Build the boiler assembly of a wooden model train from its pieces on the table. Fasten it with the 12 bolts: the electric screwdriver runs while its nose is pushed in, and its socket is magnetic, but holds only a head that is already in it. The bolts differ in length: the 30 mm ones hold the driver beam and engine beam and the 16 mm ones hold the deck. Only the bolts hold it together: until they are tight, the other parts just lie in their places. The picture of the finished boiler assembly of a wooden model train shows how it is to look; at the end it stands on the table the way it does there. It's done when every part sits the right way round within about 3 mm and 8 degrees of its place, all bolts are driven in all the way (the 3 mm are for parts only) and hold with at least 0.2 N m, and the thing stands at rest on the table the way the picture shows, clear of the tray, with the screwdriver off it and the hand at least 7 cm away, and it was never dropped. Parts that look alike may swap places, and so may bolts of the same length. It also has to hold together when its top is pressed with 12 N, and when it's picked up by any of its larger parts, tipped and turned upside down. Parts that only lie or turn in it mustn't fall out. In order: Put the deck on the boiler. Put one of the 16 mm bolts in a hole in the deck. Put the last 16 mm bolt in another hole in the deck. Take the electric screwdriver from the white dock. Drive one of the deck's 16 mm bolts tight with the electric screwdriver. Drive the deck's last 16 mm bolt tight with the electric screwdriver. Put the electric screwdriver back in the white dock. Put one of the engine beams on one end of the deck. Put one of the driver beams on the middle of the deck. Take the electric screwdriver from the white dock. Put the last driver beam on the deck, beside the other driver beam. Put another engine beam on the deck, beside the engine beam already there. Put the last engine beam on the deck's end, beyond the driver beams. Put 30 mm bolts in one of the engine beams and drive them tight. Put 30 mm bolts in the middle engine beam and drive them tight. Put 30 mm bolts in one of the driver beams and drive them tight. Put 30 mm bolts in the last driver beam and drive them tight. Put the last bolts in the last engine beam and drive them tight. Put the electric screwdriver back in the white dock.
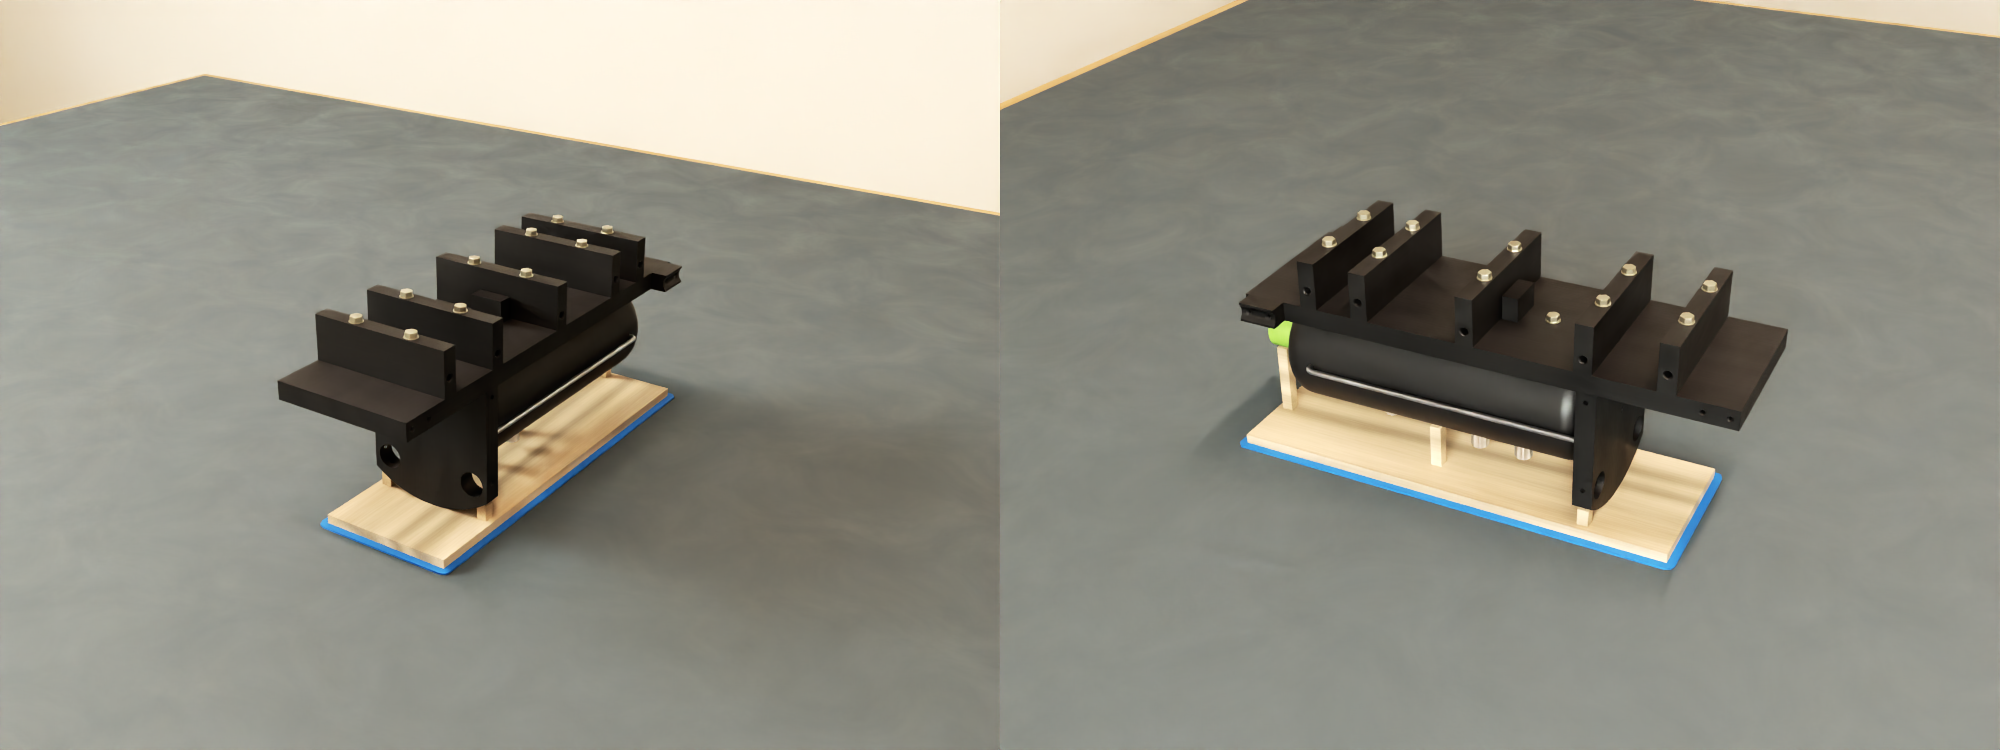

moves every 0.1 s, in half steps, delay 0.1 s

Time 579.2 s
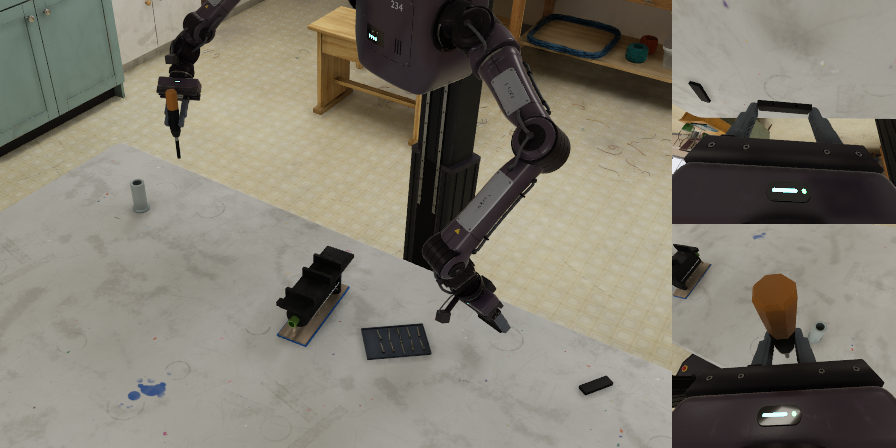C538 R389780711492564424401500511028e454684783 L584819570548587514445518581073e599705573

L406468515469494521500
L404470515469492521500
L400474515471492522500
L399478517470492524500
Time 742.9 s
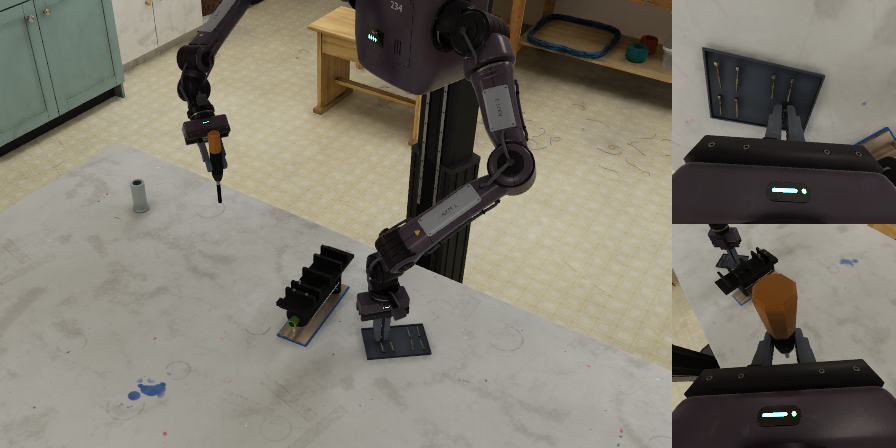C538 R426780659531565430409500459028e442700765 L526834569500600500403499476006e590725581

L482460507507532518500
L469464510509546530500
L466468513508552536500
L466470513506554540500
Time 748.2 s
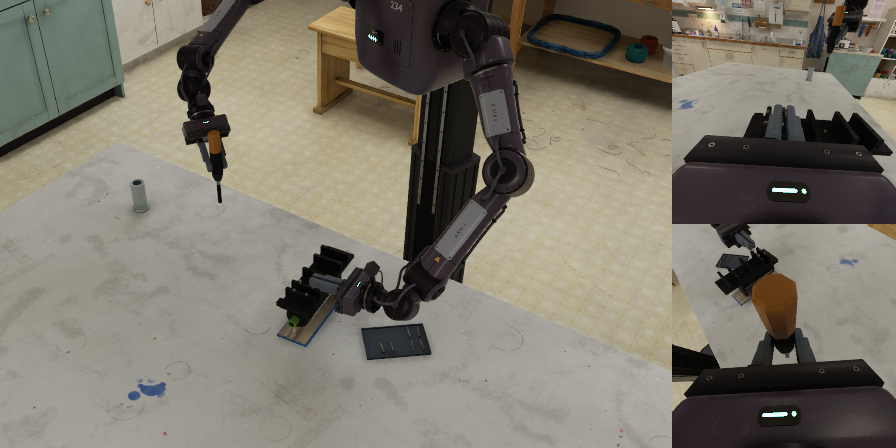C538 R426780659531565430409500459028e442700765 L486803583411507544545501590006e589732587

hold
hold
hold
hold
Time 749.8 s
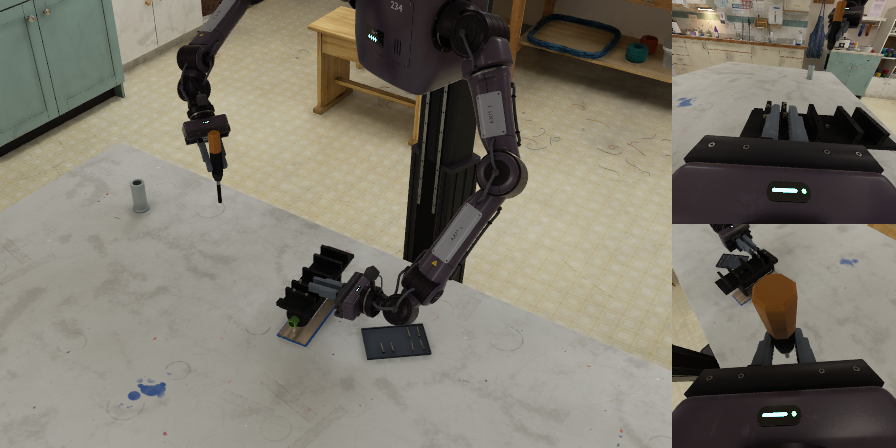C538 R426780659531565430409500459028e442700765 L486807583411507544545501589012e586734588

hold
hold
hold
hold
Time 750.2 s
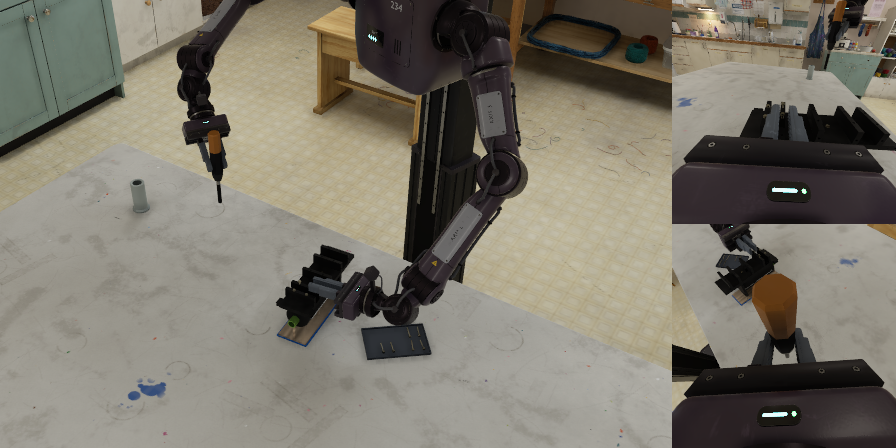C538 R426780659531565430409500459028e442700765 L486807583411507544545501589012e586734588

hold
hold
hold
hold
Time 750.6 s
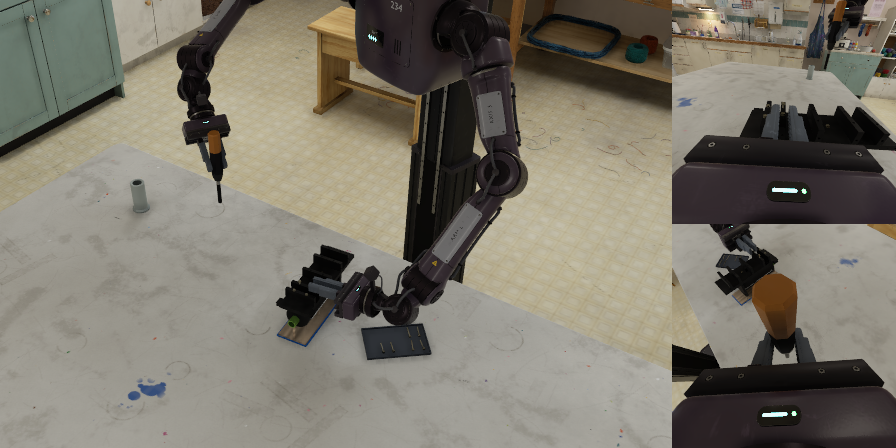C538 R426780659531565430409500459028e442700765 L486807583411507544545501589012e586734588

hold
hold
hold
hold
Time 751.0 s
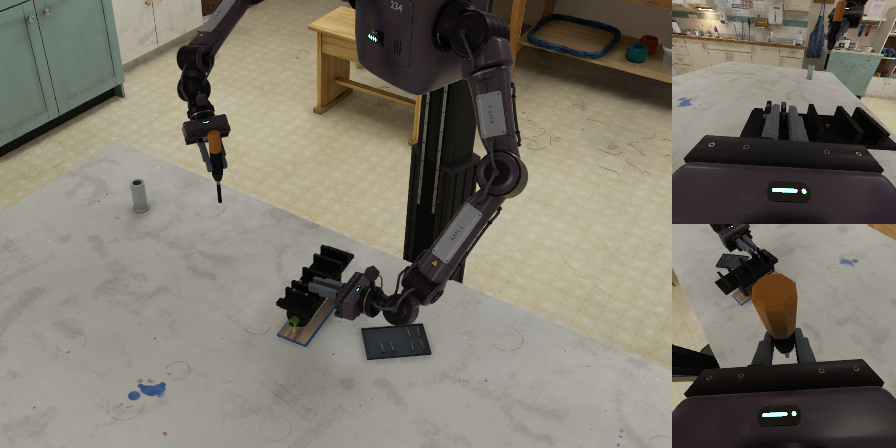C538 R426780659531565430409500459028e442700765 L486807583411507544545501589012e586734588

hold
hold
hold
hold
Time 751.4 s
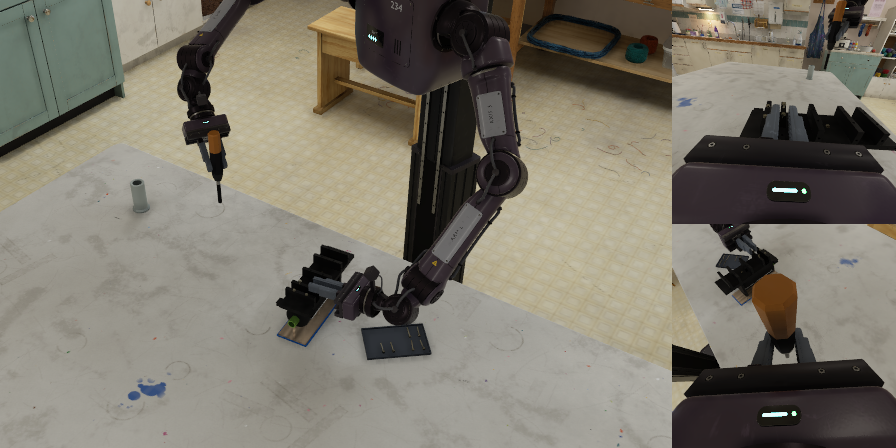C538 R426780659531565430409500459028e442700765 L486807583411507544545501589012e586734588

hold
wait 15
R510496491 L511490496
R521492477 L522478490501500498500
R535490456 L532466486505498493500
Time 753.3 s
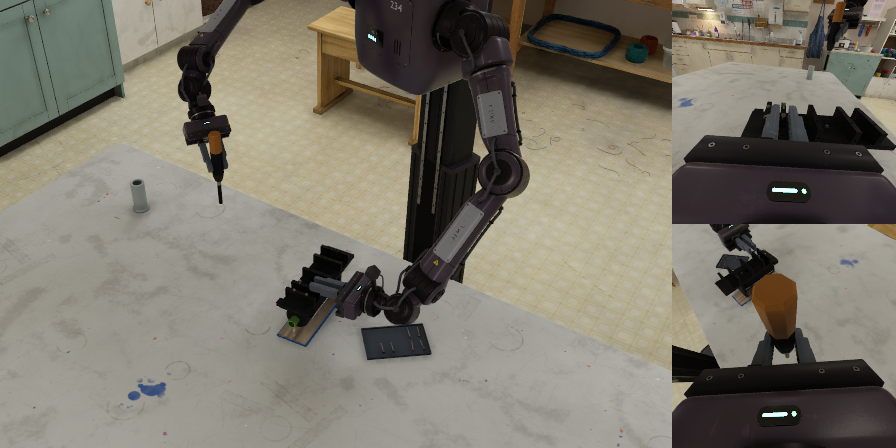C538 R427780656531565430409500459028e442700764 L488804582411507544545501590012e589732587

R547488438e487512470 L537458486509498484500
R556486428 L534474487517496471500
R560484424 L529502489526492455500
R560484424 L528518491531488446500
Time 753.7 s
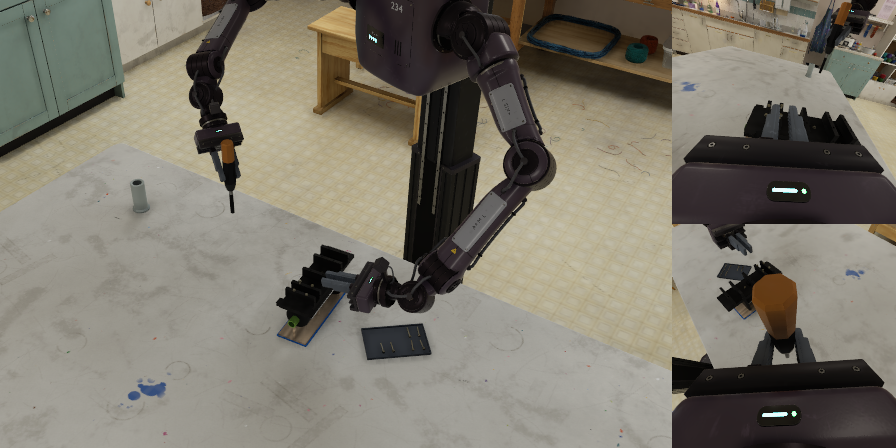C538 R439778641531565431409500459028e440704757 L495800579412522543539479590012e599722582

R557484425 L527520492531484444500
R559484425 L527520492529480443500
R561486426 L530520491528476442500
R559484425e494520434 L533520490528470440500
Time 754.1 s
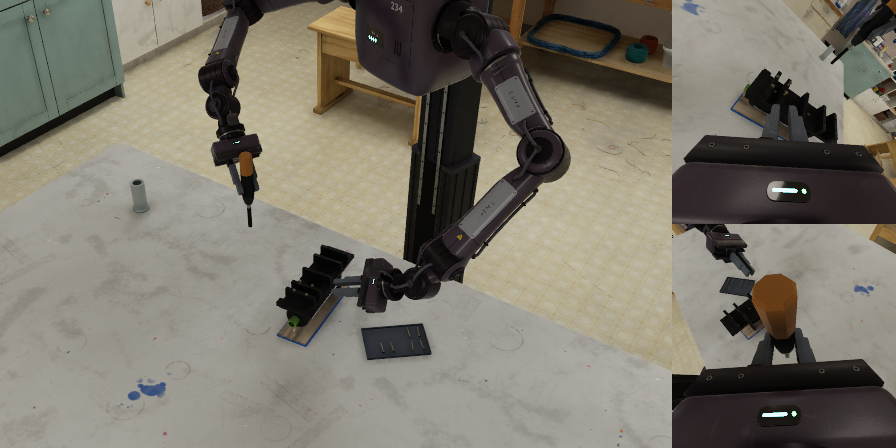C538 R452775624531565431409500459028e438710745 L501805576422549538508448585012e604714579

R556484427 L533522489529464439500
R556484427 L536522488525458439500
R559486425 L538522488522454440500
R557484425 L538522488520450441500
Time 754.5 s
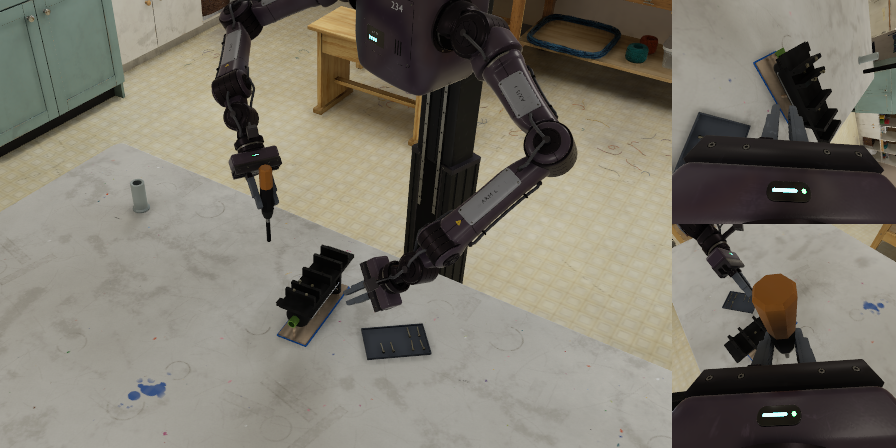C538 R464772606531565431409500459028e438715729 L509810573440575529457440567012e605710577

R557484425e510510419 L537522490515446441500
R556484427 L535518489511446446500
R555486430 L533516489506448452500
R544502445 L534516491500448456500
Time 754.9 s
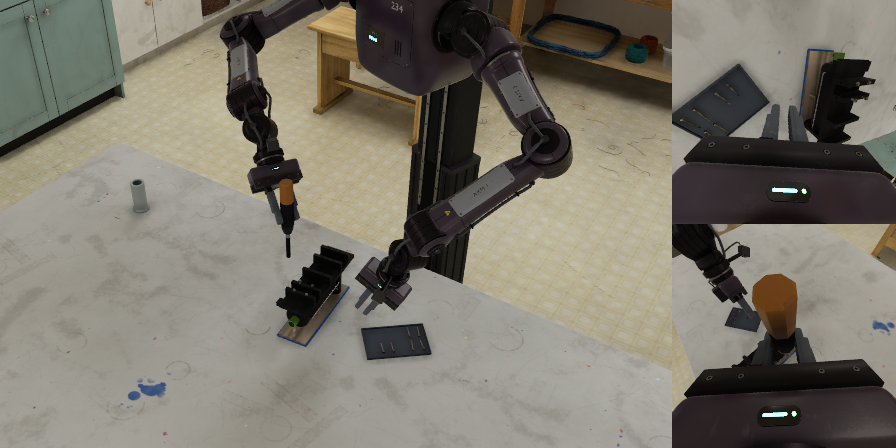C538 R477770589531565431409500459028e441717711 L517815570466592517415462535012e602711577

R530522467 L534514493497446457500
R515532487 L531510490495446461500
R503530499498502499500 L530510491492448464500
R498520505 L525508493491458472500
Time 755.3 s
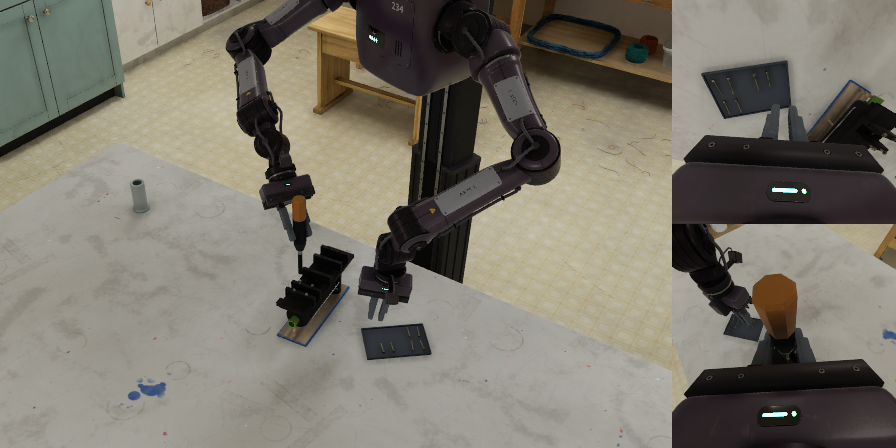C538 R480776583531565430409500459028e445720706 L524818567491599504400491498012e596715577

L517506496493470482500
L512504499496482489500
L504500502498494495500
hold
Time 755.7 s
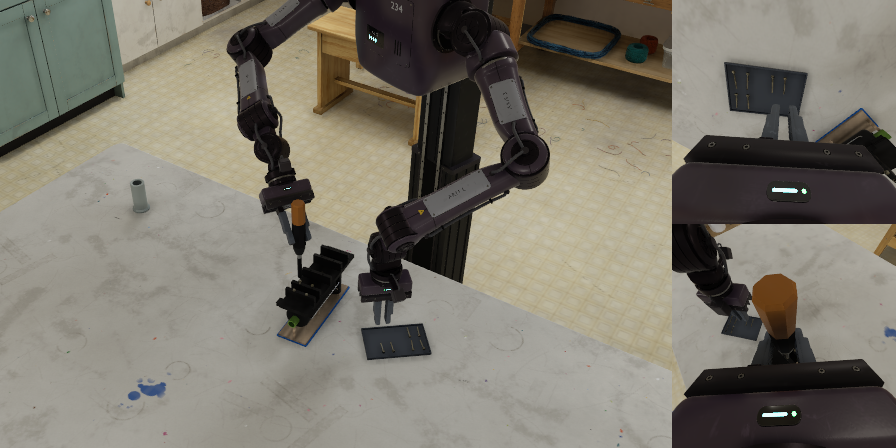C538 R480777584531564430408500460028e445721706 L526820566500600500401500483012e593718577

hold
hold
hold
hold
L501498503
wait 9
R501498503
R501502503
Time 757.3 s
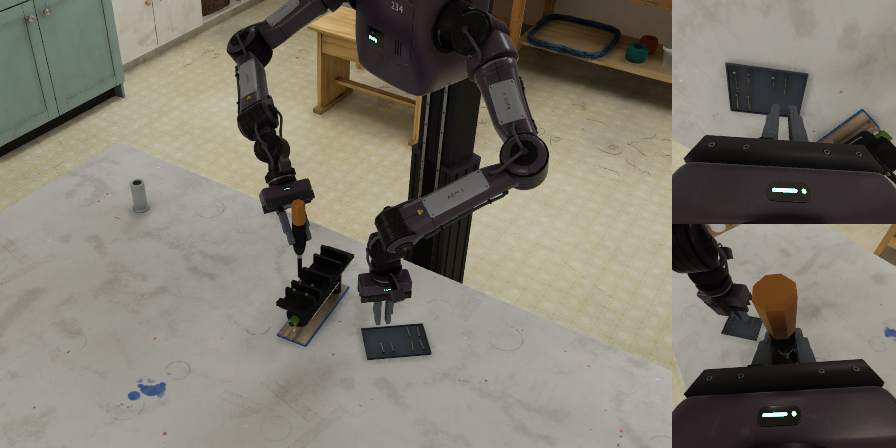C538 R480777583531564430409500460028e445721706 L526820566500600500401500483012e593718577

R500506504
R500506504
R500504504
hold
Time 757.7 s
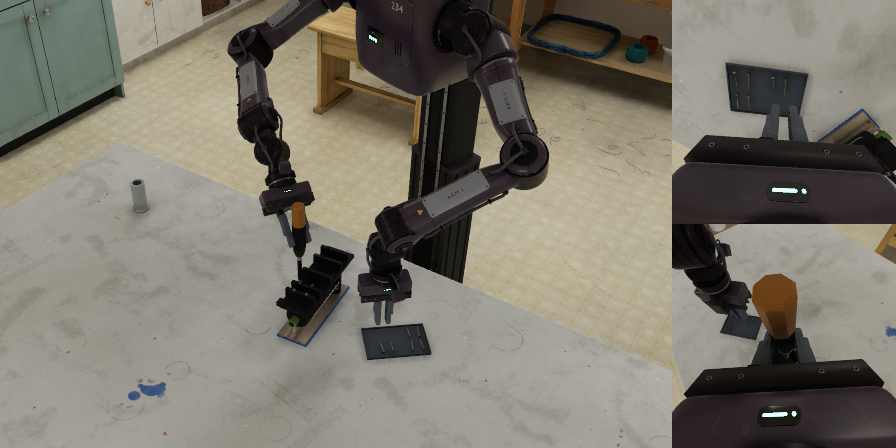C538 R480779584531565430409500460028e445721706 L526820566500600500401500483012e593718577

hold
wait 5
R499498502
hold
R500500504
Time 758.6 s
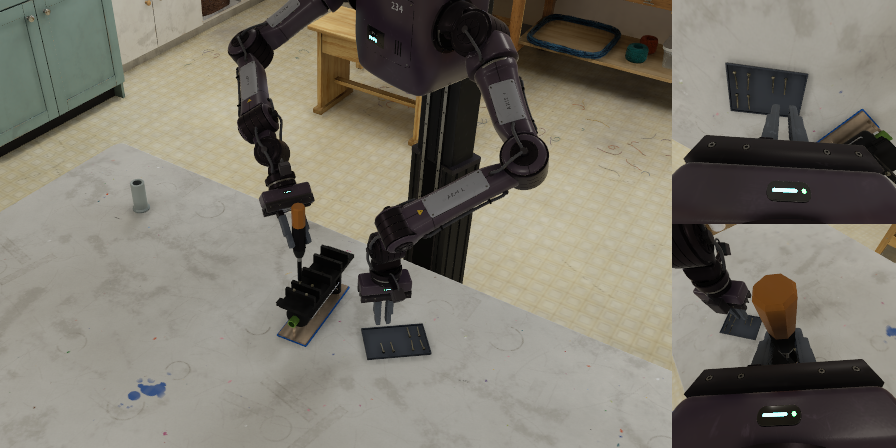C538 R480780583531564430409500460028e446721706 L526820566500600500401500483012e593718577

R500502504
R500502504
hold
R500502504
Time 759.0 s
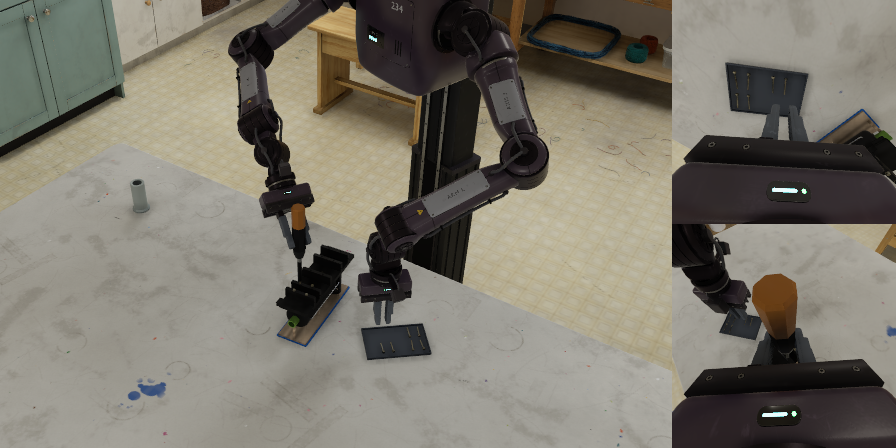C538 R480780584531564430409500460028e446722706 L526819566500600500401500483012e593718577

hold
hold
R500504504
hold
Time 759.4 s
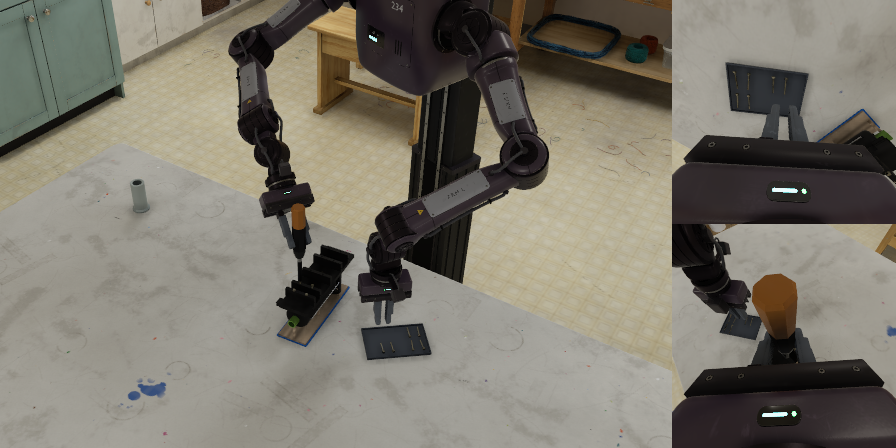C538 R480780584531564430409500460028e446722706 L526820566500600500401500483012e593718577

R500506504
Re499494493
hold
hold
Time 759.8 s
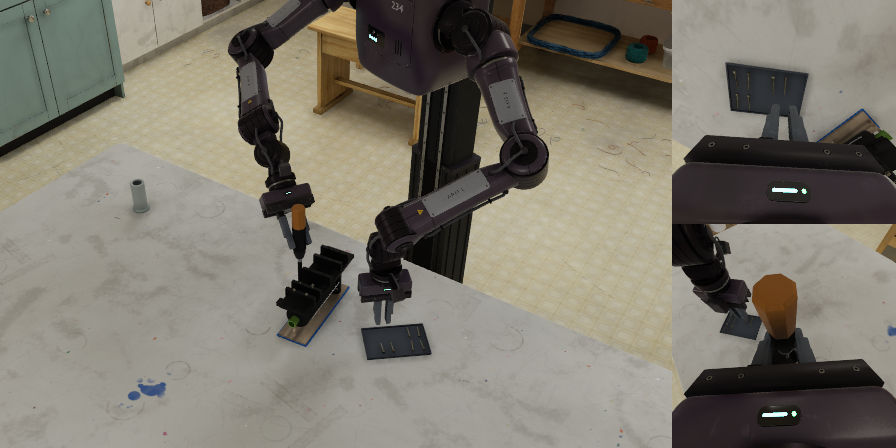C538 R480780584531564430409500460028e445721706 L526819566500600500401500483012e592718577

R498506504
hold
R498506504
R500506504
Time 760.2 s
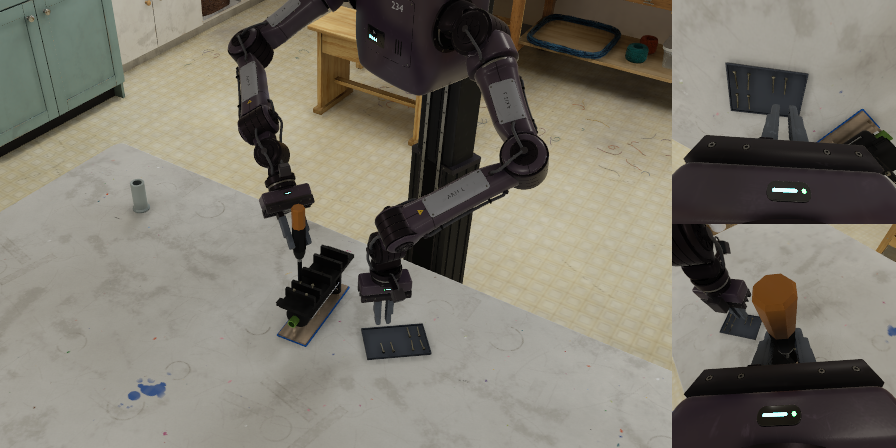C538 R480780584531564430409500459028e445721706 L526819566500600500401500483012e593718577

R499508506
hold
R500506504
R499508506
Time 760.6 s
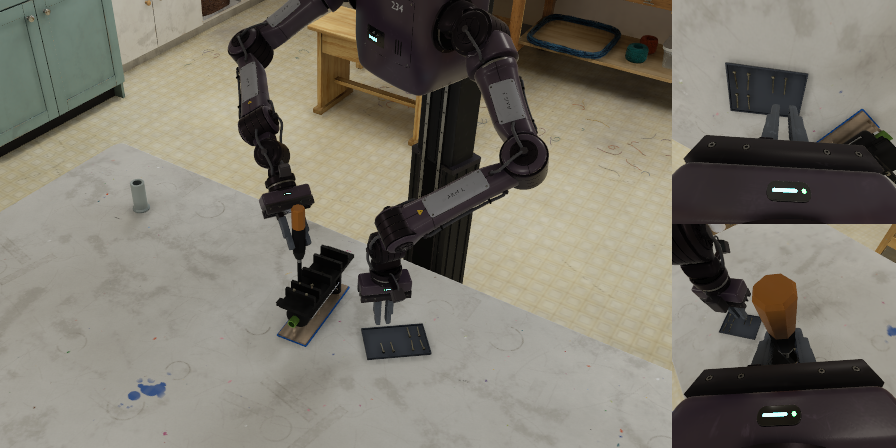C538 R480781584531564430409500460028e445721706 L526819566500600500401500483012e593718577

R501510507
hold
R501512507
hold
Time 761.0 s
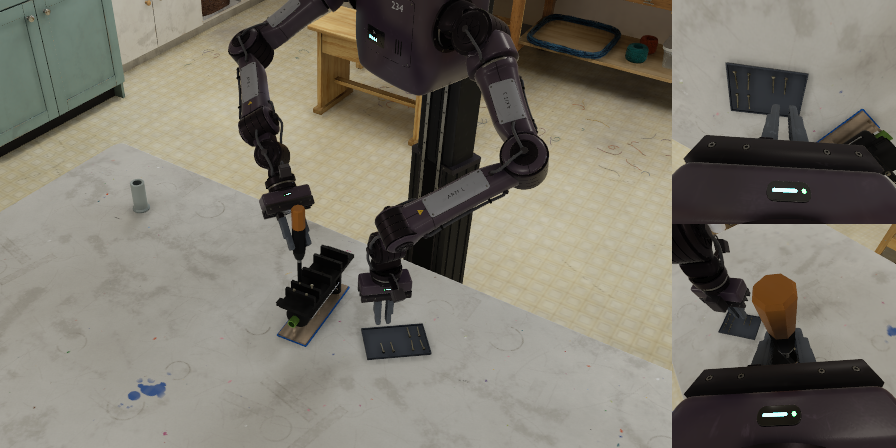C538 R480782584531563429408500460028e446722706 L526819566500600500401500483012e593718577

hold
hold
hold
R499510506
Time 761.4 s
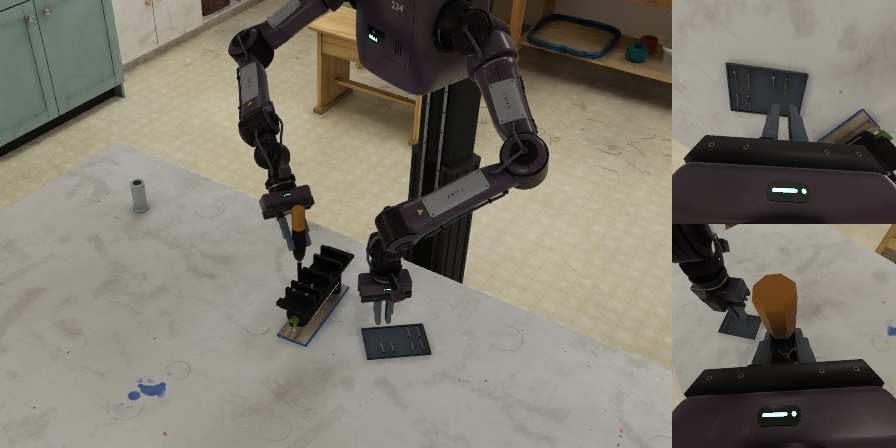C538 R480782584531563429408500460028e446722706 L526819566500600500401500483012e592718577

hold
hold
R502510505
hold
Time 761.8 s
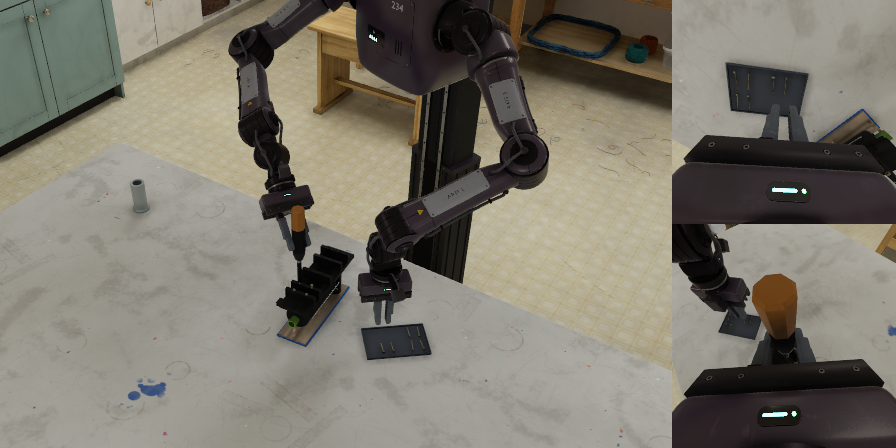C538 R480782584531563429408500460028e446722706 L526819566500600500401500483012e592718577

R501510507
hold
hold
hold
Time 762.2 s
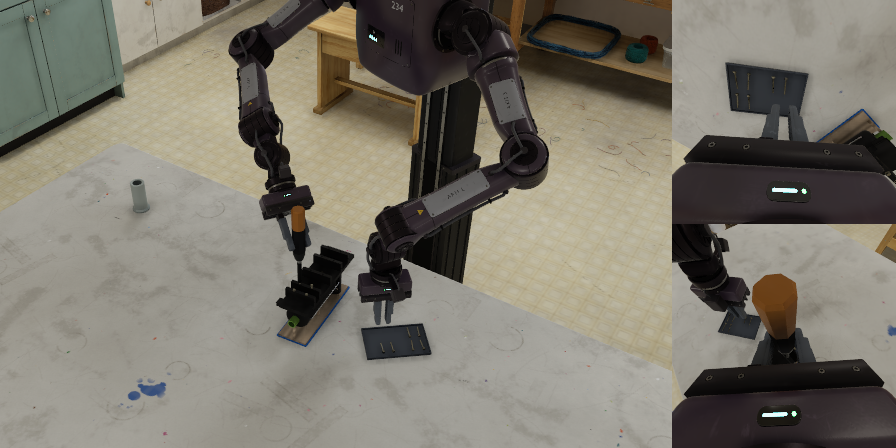C538 R480782584531563429408500460028e446722706 L526819566500600500401500483012e592718577

hold
hold
hold
hold
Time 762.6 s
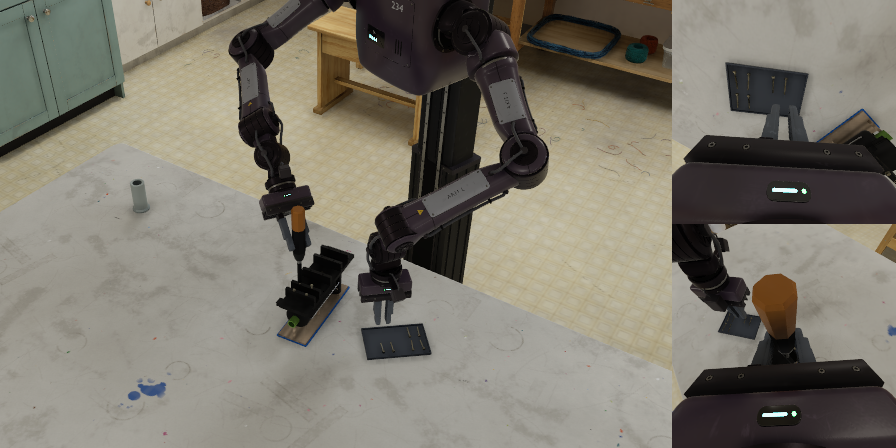C538 R480782584531563429408500460028e446722706 L526819566500600500401500483012e592718577

hold
hold
hold
hold
